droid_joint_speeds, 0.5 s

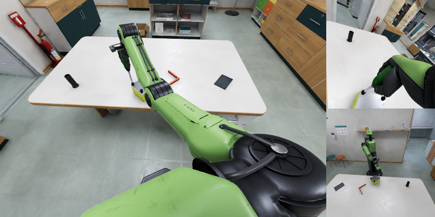R joints 62 -9 56 -82 -7, 741 -54 1014, 0 0 -100, 97 23 0, 28, tips 14 24 124, 23 67 126, 5 67 125, -10 43 56. Torso joints 692. Base. Head -22 56. Camera 117 -27 1435, 52 -21 -83, -38 -93 0

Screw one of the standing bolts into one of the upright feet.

[-0.02, 0.00, 0.00, 0.02, 0.00, 0.87, 0.000, 0.000, 0.000, 0.000, 0.000, 0.000, 0.000, 0.000, 0.000, 0.000, 0.000, 0.000, 0.000, 0.000, 0.000, 0.000, 0.00, 0.00]
